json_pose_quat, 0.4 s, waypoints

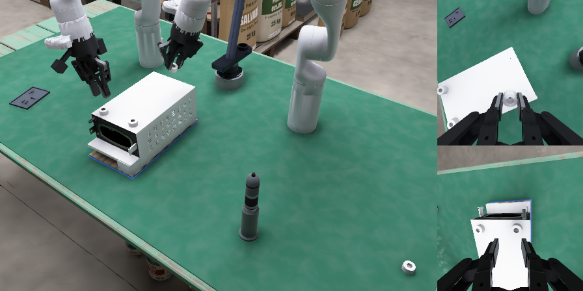R 504 -70 211, -1 26 -97, -1 -97 -26, 39. L 302 21 232, -1 -41 -91, -93 35 -14, 24. Camera 1077 749 826, -61 -45 -65, -60 80 1
{"right": {"position": [0.504, -0.070, 0.211], "rotation": [0.132, -0.991, 0.003, 0.004], "gripper": 0.039}, "left": {"position": [0.302, 0.021, 0.232], "rotation": [0.122, 0.546, -0.812, 0.168], "gripper": 0.024}}

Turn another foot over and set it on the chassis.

{"right": {"position": [0.507, -0.068, 0.193], "rotation": [0.009, -1.000, 0.001, 0.000]}, "left": {"position": [0.275, 0.020, 0.205], "rotation": [0.025, 0.514, -0.857, 0.036], "gripper": 0.000}}
